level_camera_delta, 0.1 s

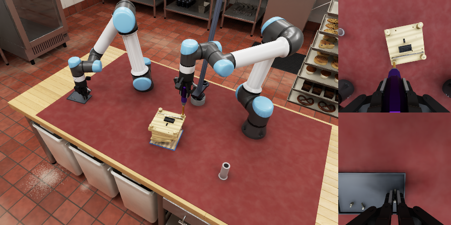R -567 1115 1302, 1 100 0, 94 -1 -33, 6. L 97 836 1015, -2 100 1, -86 -2 51, 30. Camera 1143, 1 70 72, 100 -2 0

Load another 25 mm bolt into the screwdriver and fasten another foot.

R500500500500500500501 L500504500500500500490
